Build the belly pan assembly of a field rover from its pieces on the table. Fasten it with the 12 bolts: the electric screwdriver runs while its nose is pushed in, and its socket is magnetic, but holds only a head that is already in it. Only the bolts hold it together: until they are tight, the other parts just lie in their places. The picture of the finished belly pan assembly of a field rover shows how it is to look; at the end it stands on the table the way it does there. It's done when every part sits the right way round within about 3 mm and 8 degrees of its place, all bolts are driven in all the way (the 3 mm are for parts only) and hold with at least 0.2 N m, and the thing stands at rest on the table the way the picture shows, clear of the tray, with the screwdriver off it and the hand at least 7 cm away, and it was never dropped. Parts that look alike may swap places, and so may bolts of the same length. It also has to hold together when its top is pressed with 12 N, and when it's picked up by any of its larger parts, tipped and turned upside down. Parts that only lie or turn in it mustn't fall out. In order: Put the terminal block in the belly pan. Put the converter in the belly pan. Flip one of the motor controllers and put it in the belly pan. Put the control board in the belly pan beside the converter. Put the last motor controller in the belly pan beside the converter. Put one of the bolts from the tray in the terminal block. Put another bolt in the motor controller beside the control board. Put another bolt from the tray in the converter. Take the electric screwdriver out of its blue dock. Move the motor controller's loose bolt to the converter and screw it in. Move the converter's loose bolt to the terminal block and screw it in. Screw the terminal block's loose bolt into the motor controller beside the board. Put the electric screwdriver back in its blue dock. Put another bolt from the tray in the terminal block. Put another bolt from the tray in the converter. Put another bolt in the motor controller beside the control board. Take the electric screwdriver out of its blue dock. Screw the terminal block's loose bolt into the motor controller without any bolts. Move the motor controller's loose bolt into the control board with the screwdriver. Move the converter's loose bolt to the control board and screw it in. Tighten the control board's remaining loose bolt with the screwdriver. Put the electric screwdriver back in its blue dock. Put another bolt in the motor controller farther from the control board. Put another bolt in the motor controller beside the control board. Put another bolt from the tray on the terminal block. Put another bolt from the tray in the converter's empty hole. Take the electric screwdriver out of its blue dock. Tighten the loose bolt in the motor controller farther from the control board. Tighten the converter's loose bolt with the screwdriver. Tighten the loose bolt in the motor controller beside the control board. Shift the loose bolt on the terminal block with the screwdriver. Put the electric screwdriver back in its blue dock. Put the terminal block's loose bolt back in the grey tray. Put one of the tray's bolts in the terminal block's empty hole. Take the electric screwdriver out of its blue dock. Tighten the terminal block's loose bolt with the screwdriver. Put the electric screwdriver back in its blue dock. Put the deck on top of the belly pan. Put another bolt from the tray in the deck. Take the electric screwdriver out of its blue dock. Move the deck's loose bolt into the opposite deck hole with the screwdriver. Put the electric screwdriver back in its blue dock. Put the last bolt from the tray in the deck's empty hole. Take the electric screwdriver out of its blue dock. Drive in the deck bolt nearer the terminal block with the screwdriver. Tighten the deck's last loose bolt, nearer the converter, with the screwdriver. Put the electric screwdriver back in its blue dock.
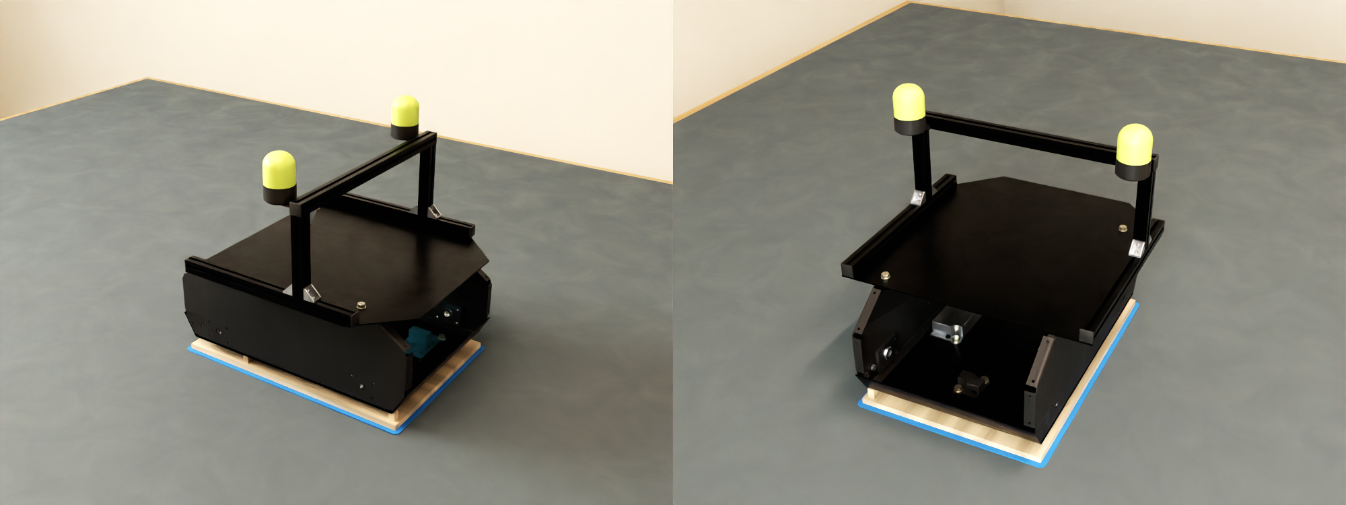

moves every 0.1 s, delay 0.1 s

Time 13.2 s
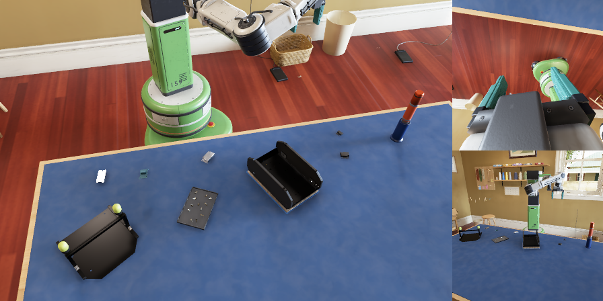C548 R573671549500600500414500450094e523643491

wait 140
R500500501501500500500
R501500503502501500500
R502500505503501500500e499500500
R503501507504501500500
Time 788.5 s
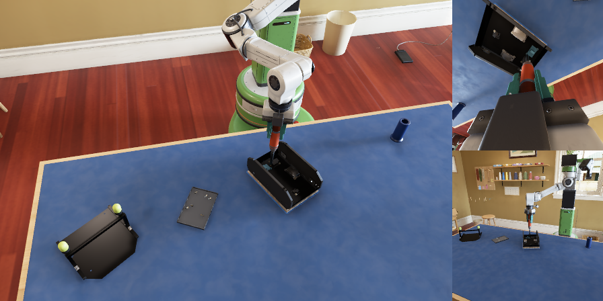C548 R544716458500600500401500516030e514668538

hold
hold
hold
hold
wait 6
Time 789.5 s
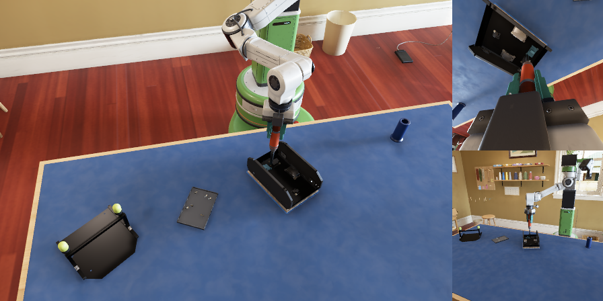C548 R544716458500600500401500516030e514668538

hold
hold
hold
hold
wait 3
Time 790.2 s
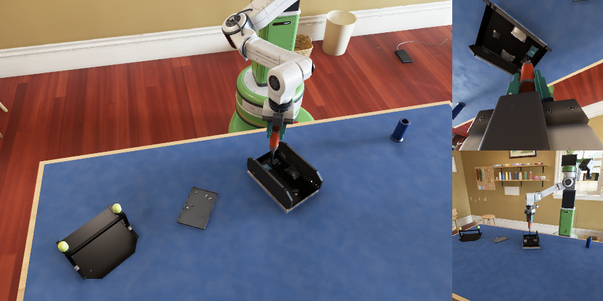C548 R544716458500600500401500516030e514668538

R500502495
R500506489
R501508490500500501500
R500508496
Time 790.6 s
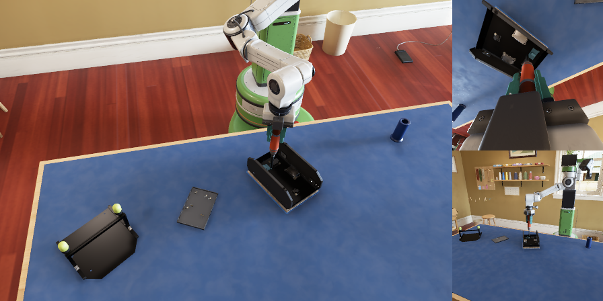C548 R544718455500600500401500516030e515668536

R500506500
R500503500
R500501500
hold
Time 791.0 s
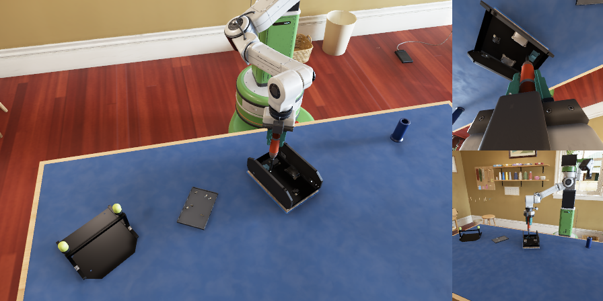C548 R544721454499600500401499516030e516669536

R500500501
hold
hold
hold
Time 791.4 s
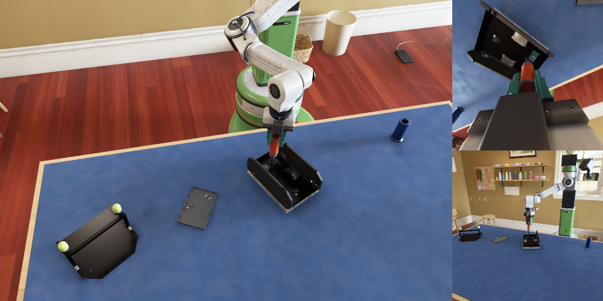C548 R544721455499600500401499516030e516670536

hold
hold
hold
hold
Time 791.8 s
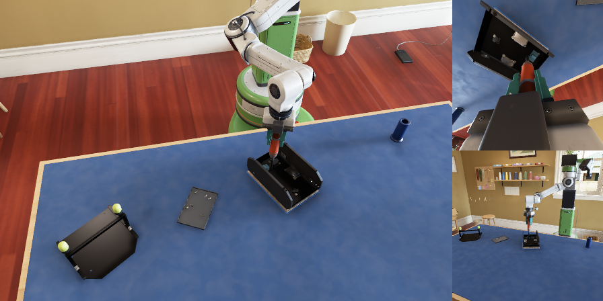C548 R544721455499600500401499516030e516670536

hold
hold
hold
hold
hold
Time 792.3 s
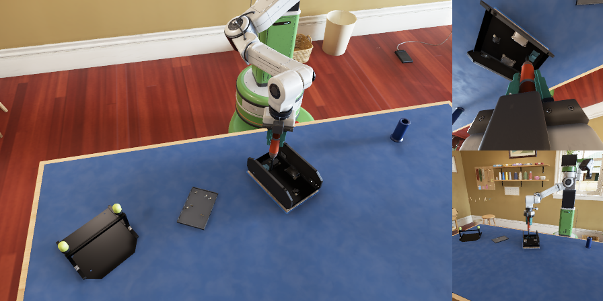C548 R544721455499600500401499516030e516670536

hold
hold
hold
hold
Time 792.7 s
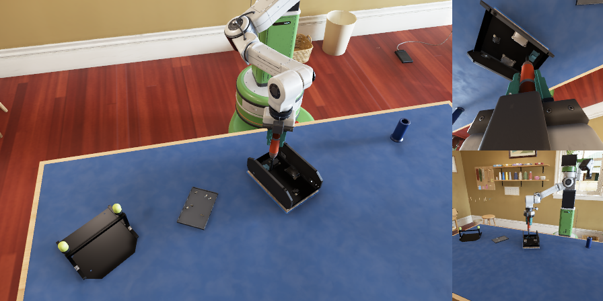C548 R544721455499600500401499516030e516670536

R500497500
R501494500
R501491501
R501491504
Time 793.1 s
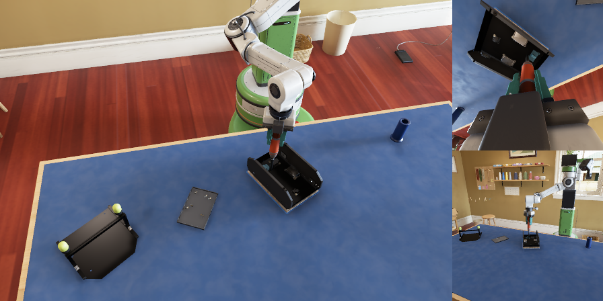C548 R544720455499600500401499516030e516669535

R500494506
R501498507e497498505
R501501506
R500502503
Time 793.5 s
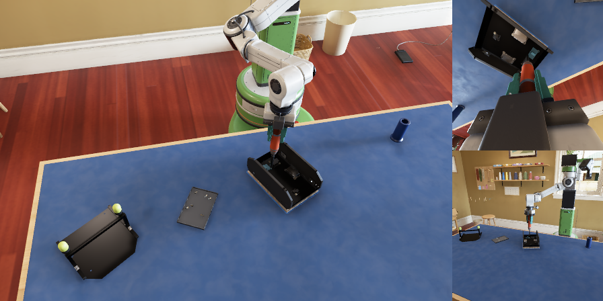C548 R544718457499600500401499516030e515669538

R500503501
R500502500
R500501501
R500501501
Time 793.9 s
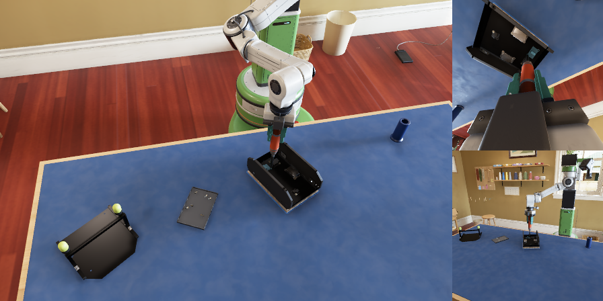C548 R544720457499600500401499516030e515669538

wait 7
R500499500
hold
hold
R500500500
hold
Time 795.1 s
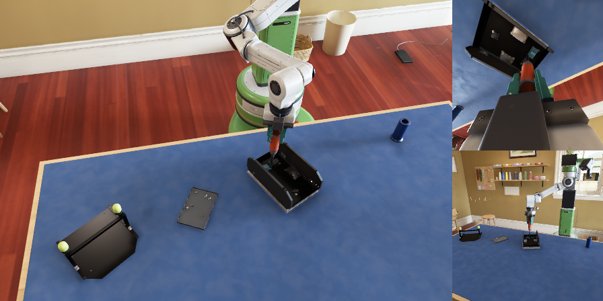C548 R544720458499600500401499516030e515670538

R500500500
R500500500
R500500501
R500500501
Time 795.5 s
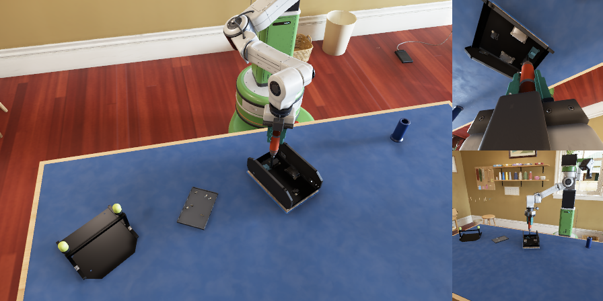C548 R544721458499600500401499516030e515670538

hold
R500500500
hold
hold
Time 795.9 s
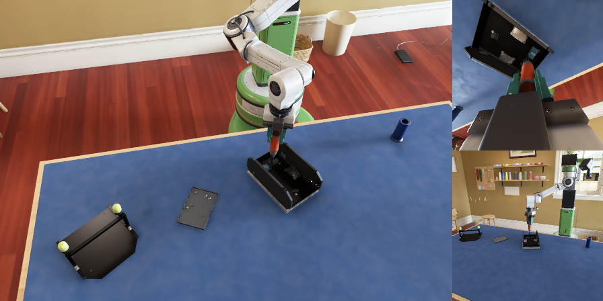C548 R544721458499600500401499516030e515670538

hold
hold
hold
hold
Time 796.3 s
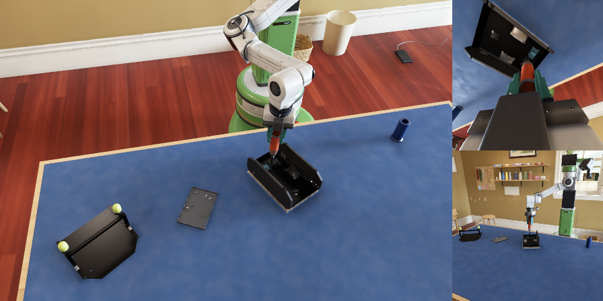C548 R544721458499600500401499516030e515670538

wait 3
R500501500
R500502500
R500503500
hold
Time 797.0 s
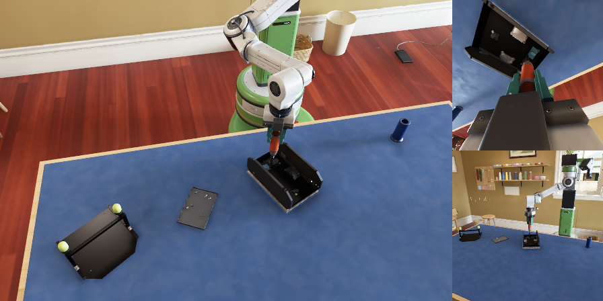C548 R544721458499600500401499516030e515670538

hold
hold
R500502501
hold
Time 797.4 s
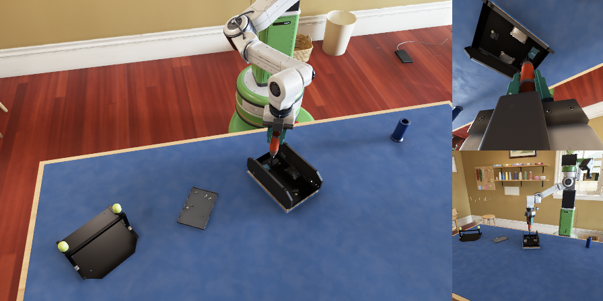C548 R544722458499600500401499516030e515670538

hold
hold
R501502500
hold
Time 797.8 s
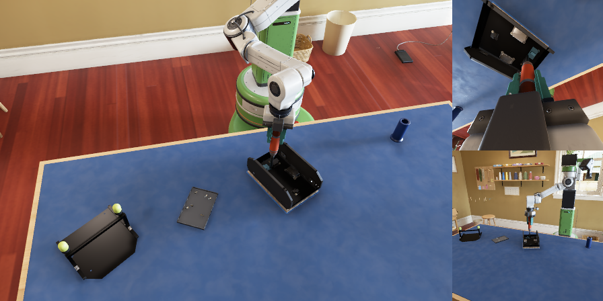C548 R544722458499600499401499516030e515670538

hold
hold
hold
R500501500
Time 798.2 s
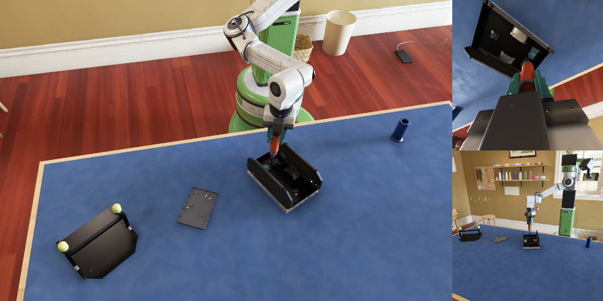C548 R544722458499600500401499516030e515670538

R500500500
R500499500
R500498500
hold
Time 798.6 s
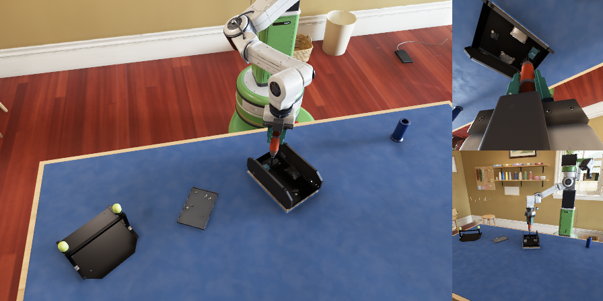C548 R544721458499600500401499516030e515670538

hold
hold
hold
hold
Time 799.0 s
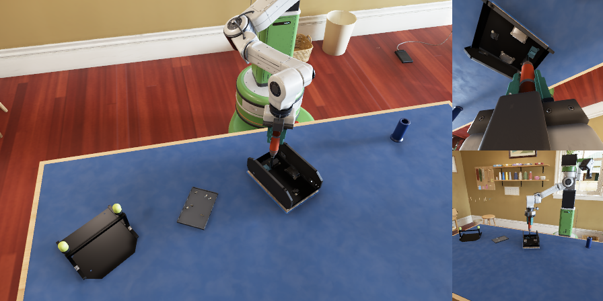C548 R544721458499600500401499516030e515670538

hold
hold
hold
hold
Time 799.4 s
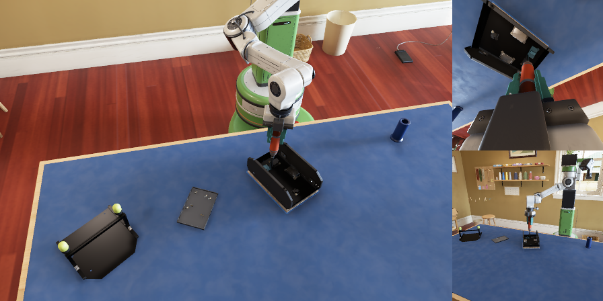C548 R544721457499600500401499516030e515670538

R500500500
R500501501
R500502501
R500503500
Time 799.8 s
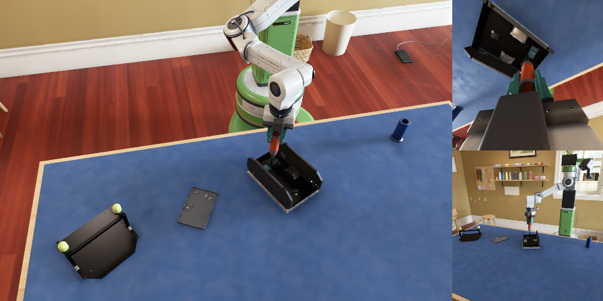C548 R544721458499600500401499516030e515670538

R500504500
R500504500
hold
hold
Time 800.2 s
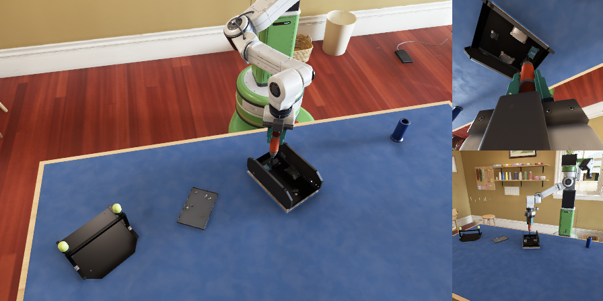C548 R544722457499600500401499516030e516671538

hold
hold
hold
hold
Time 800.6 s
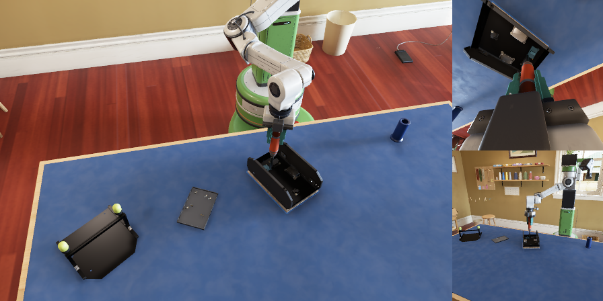C548 R544722457499600500401499516030e516671538

hold
hold
hold
hold
